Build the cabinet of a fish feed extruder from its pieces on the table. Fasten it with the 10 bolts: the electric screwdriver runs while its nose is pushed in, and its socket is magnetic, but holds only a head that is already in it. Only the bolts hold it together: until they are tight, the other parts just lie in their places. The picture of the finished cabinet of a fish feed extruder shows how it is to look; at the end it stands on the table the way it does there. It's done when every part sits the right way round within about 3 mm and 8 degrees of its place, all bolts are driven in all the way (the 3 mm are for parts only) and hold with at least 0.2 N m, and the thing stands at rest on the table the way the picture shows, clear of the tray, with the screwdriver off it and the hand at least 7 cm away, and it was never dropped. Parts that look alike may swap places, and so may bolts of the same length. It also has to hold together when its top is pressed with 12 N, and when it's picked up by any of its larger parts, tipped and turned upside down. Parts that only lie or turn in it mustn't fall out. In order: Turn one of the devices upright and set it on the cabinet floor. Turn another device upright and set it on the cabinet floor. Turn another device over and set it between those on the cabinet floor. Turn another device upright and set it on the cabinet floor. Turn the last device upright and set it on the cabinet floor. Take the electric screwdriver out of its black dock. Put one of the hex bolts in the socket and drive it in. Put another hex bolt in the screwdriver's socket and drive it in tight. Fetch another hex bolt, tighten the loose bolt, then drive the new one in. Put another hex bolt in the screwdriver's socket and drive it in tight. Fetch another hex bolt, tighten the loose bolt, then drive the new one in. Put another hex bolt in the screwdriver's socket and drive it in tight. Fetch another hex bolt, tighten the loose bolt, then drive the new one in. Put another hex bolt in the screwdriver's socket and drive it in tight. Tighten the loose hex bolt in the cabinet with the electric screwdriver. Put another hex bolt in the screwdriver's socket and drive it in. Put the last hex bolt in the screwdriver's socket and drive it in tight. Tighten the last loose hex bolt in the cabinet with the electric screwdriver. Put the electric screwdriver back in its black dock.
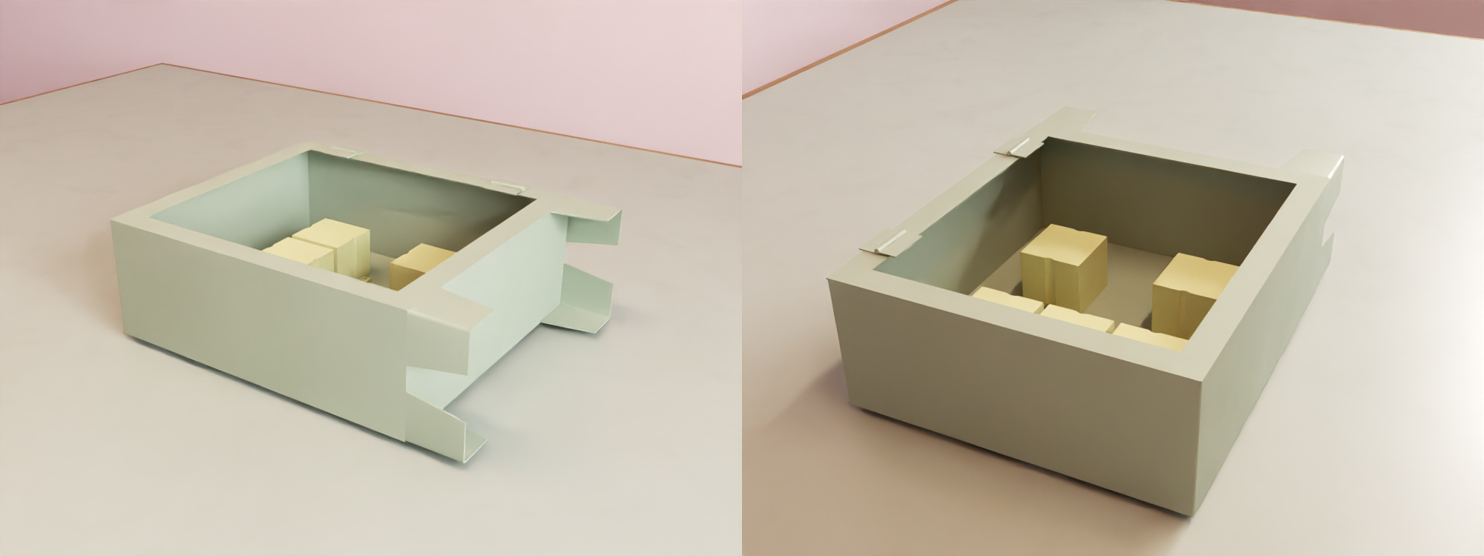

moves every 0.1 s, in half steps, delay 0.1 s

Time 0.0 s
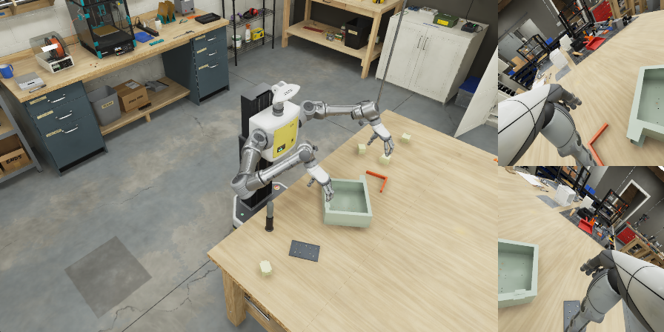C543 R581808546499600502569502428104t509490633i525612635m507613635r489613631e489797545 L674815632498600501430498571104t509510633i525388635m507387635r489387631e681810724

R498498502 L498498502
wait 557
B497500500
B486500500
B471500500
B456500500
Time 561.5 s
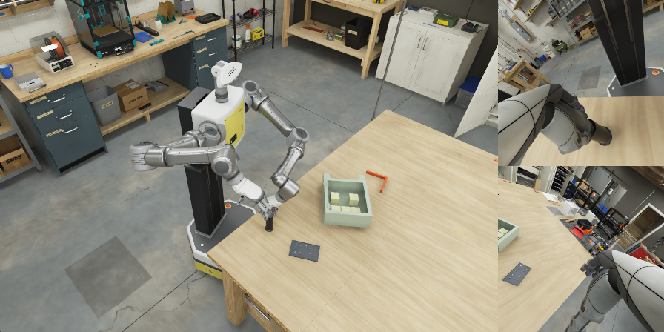C543 R501752471498600502590503456103t509490633i524612635m506605635r488610632e396719509 L523855551509600498599491491022t515469633i525431635m507431634r489454561e561793629

Rm501461455r501449444 Lt503463484
Rm501485470r502478452 Lt503463484
Rm501497489 Lt503463484
Rm500499493r500500492 Lt503463484
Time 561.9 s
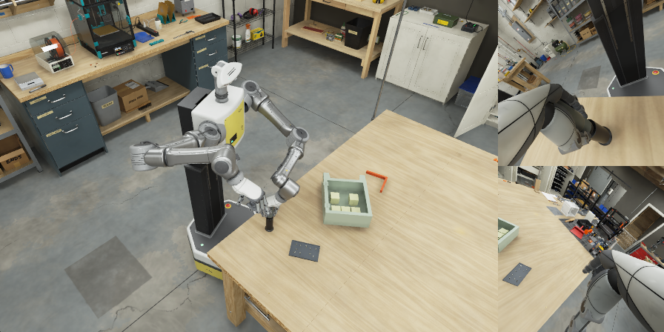C543 R501752471498600502590503456073t509490633i517611635m506548588r489543579e396719509 L523855551509600498599491491022t515469633i525431635m507431634r489454561e561793629

Lt503463484
Lt503463484
Rm500500499 Lt503463484
Lt503463484
Lt503463484
Lt503463484
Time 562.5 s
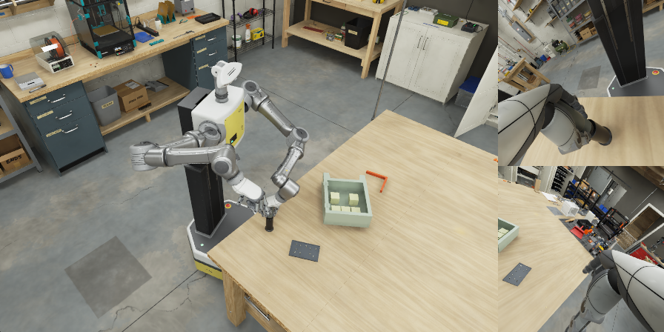C543 R501752471498600502590503456073t509490633i517611635m506547581r489543571e396719509 L523855551509600498599491491022t515470633i525431635m507431634r489454561e561793629

Lt503463484
Lt503463484
Lt503463484
Lt502463484
Lt502463484
Lt502463484
Lt502463484
Lt502463484
Lt502463484
Lt502463484
Lt502463484
Lt502463484
Lt502463484
Lt502463484
Lt502463484
Lt502463484
Lt502463484
Lt502463484
Lt502463484
Lt502463484
Lt502463484
Lt502463484
Lt502463484
Lt502463484
Lt502463484
Lt502463484
Lt502463484
Lt502463484
Lt502463484
Lt501463484
Lt501463484
Lt501463484
Lt501463484
Lt501463484
Lt501463484
Lt501463484
Lt501463484
Lt501463484
Lt501463484
Lt501463484
Lt501463484
Lt501463484
Lt501463484
R502500500500496502500t500501500i500501500 L500504504t501463484
R510504496498492504500 L500500504t501463484
R522512491496482510500t500504501i499497501 L500492502t501463484
R533522485495472516500t500502501i499498501 L498480504t501463484
R545534478493462520500t501505501i500495501 L498460504t501463484
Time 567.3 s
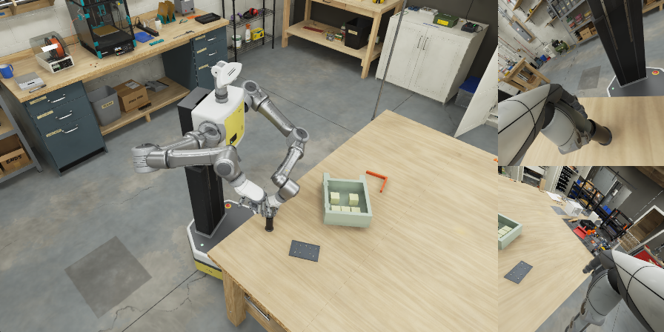C543 R504754469494600500592505462071t509492633i516611635m506547581r489543571e399720506 L523854551509600498599491491022t515469633i525431635m507431634r489454561e561793629

R555544474493452524500t500506501i500495501m500500499 L498440502t501463484e510464492
R561554472491446526500t500517502i500486502m500500497r500501498 L498424502t501463484
R563558475493444526500t500530502i501474502m500500496r500500497 L500416502t501463484
R565564479493444524500t500527500i501477500r500500497 L500416504t501463484
